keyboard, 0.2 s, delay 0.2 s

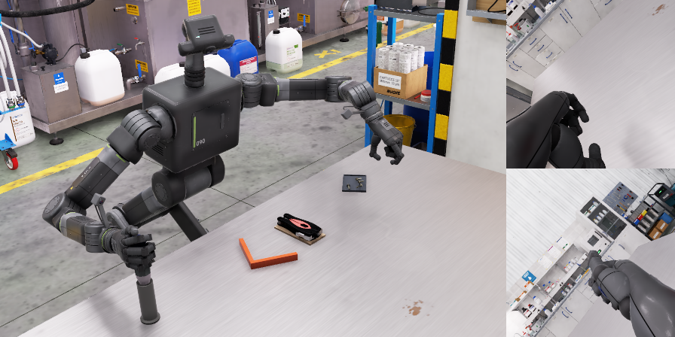R -249 756 1214, 99 -11 -9, -11 -20 -97, 0, tips 54 100 78, 23 55 86, 5 53 86, -12 51 84, -30 59 84. L 361 839 1724, 0 100 0, -71 0 70, 21, tips 17 -21 107, 17 -72 107, 6 -43 74, -10 -40 66, -22 -39 60. Base. Camera 973, -2 44 90, 100 5 0

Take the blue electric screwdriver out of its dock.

R> middle 0 -1 -1 little 0 -1 -1
